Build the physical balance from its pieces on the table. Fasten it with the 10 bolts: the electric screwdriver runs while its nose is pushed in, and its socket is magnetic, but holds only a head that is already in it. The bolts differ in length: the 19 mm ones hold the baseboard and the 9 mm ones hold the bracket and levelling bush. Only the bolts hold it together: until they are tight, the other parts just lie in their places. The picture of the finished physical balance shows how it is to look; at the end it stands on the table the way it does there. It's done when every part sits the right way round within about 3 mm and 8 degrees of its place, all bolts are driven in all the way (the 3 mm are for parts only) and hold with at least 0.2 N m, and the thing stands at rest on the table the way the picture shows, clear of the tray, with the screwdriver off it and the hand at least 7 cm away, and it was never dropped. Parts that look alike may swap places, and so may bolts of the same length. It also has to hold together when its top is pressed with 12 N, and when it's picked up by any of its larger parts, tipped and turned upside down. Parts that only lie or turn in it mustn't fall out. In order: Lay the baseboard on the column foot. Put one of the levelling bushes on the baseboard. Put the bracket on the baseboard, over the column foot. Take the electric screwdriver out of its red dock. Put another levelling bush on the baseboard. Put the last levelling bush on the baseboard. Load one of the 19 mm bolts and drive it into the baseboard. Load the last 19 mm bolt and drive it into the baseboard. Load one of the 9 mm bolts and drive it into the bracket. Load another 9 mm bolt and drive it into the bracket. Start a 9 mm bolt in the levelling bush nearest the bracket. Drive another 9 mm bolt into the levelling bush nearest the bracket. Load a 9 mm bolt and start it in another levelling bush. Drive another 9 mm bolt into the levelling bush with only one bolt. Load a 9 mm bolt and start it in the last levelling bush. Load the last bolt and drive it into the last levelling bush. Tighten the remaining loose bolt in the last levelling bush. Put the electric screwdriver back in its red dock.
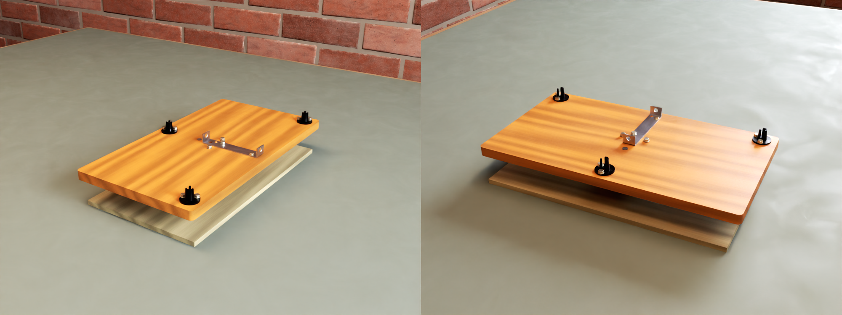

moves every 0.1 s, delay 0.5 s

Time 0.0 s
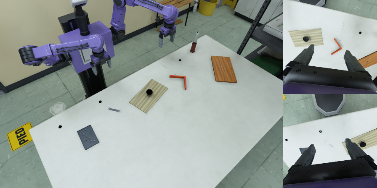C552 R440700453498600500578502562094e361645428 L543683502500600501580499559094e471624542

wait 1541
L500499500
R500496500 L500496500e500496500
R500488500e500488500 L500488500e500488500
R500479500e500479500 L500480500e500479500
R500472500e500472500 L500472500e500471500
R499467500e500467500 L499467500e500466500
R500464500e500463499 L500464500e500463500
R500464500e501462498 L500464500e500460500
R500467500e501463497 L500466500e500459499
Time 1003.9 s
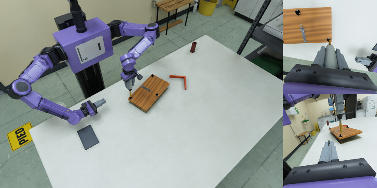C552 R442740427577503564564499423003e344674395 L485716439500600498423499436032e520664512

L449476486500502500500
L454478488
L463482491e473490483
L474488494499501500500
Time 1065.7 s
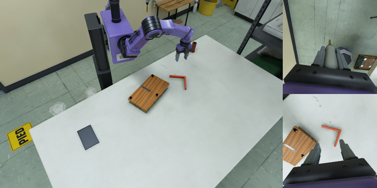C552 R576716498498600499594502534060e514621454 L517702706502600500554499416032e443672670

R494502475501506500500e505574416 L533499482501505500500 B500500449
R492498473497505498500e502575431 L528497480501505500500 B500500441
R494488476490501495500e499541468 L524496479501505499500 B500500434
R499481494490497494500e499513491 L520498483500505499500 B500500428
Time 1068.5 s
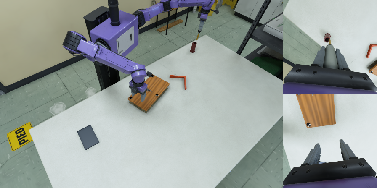C552 R497716411499600501584502446060e424623428 L626701586501600498467499406032e554672620

hold
hold
hold
hold
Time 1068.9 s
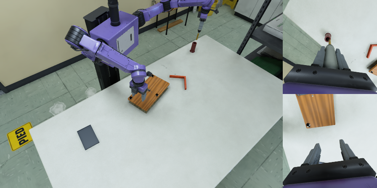C552 R497716411499600501584501446060e426621431 L626702586501600498467499406032e554672620

hold
hold
hold
hold
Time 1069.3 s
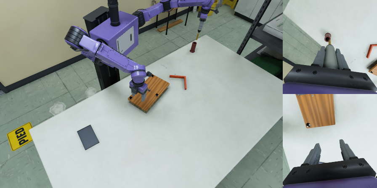C552 R497716411499600501584501446060e426621431 L626701586501600498467499406032e554672620

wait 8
L499501501
L498508504
L496517508
L495526510
L496531510
L498532506
L499531503
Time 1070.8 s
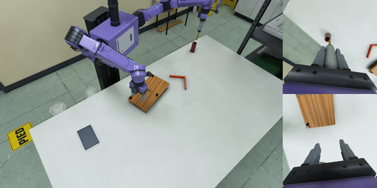C552 R497716411499600501584501446060e426621431 L626702586501600498467499406032e553672621

L500530500
L500529500
L501529499
L500527500
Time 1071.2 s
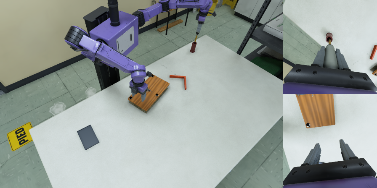C552 R497716411499600501584501446060e426621431 L624712590501600498467499406032e550675625

L500523499
L499517499
L499513499
L499510500
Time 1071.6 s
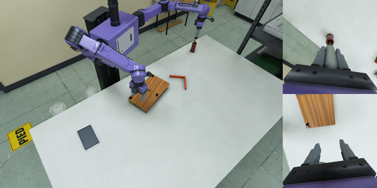C552 R497716411499600501584501446060e426621431 L624722590501600498467499406032e550677626

L500508501
L501505501
L500502500
L500501500
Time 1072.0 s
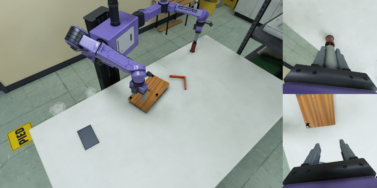C552 R497716411499600501584501446060e426621431 L625731590501600498467499406032e549678626

hold
hold
hold
hold
